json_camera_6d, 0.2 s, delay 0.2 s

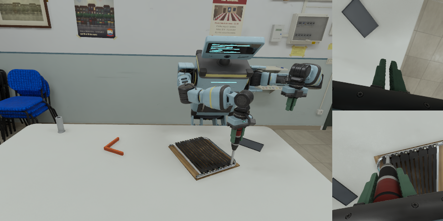R 343 139 931, -2 92 38, -91 14 -38, 37. L 683 -12 1059, -2 93 38, 100 2 3, 9. Base. Camera 654, 2 -92 -38
{"right": {"position": [0.343, 0.139, 0.931], "rotation": [0.408, 0.358, -0.840, -0.913, 0.141, -0.384], "gripper": 0.037}, "left": {"position": [0.683, -0.012, 1.059], "rotation": [-0.018, -0.379, 0.925, 1.000, 0.015, 0.025], "gripper": 0.009}, "base": [0.000, 0.000, 0.000]}

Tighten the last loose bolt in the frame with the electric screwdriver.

{"right": {"position": [0.343, 0.143, 0.933], "rotation": [0.408, 0.358, -0.840, -0.913, 0.137, -0.385], "gripper": 0.027}, "left": {"position": [0.683, -0.012, 1.059], "rotation": [-0.018, -0.379, 0.925, 1.000, 0.015, 0.026], "gripper": 0.010}, "base": [0.000, 0.000, 0.000]}
